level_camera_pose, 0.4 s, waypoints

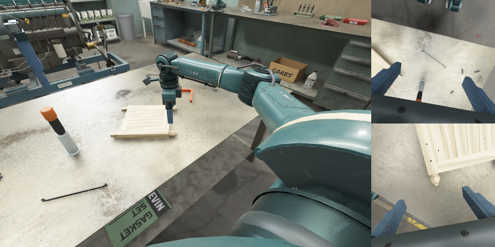R -61 425 562, 0 100 0, -2 0 100, 101. L -283 130 222, 0 100 0, -77 0 -64, 110. Base. Head -40 41. Camera 573, 0 66 75, 100 0 0
R485606391500600500498500600101 L429533305500600500423500436110 B500500500 E500500

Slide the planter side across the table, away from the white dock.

R485623390500600500498500600060
